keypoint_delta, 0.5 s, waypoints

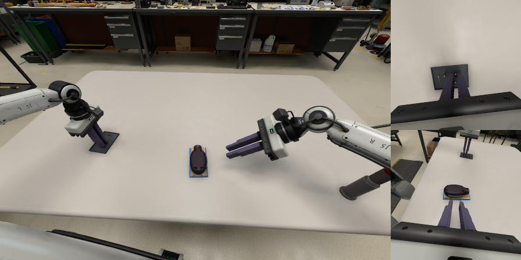R 124 433 298, -74 67 9, 12 0 99, 20. L -403 515 396, 0 100 -1, -13 -1 -99, 10. Base. Head 12 47. Camera 530, 0 73 68, 100 0 0

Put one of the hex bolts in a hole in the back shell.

L511500499 B500500500
